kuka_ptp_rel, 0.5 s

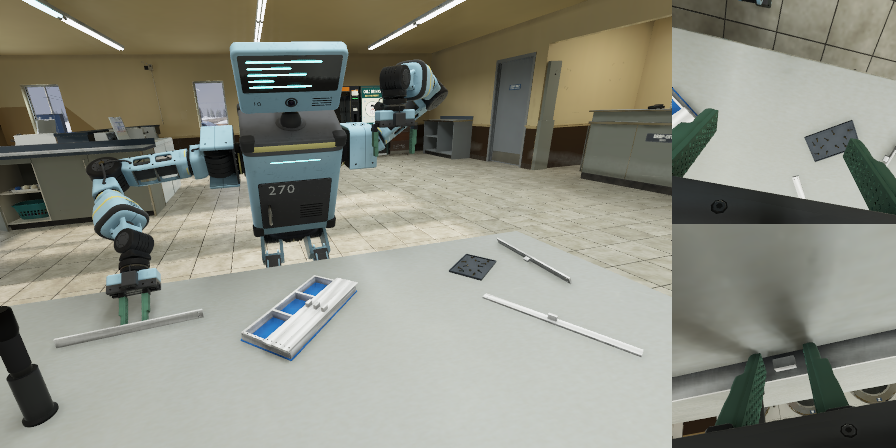R joints 91 88 -91 114 -148 27 -121, 503 -462 16, 70 5 -71, -7 100 0, 34. L joints 24 123 41 128 -45 92 -128, 318 291 351, 0 0 -100, 0 100 0, 110. Torso joints 363. Base. Camera 1283 -138 474, -92 22 -32, 25 97 -4

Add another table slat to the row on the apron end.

R: PTP_REL {A1 0.13, A2 0.36, A3 0.25, A4 0.43, A5 0.57, A6 0.23, A7 -0.47}
R: GRIP(0.0)
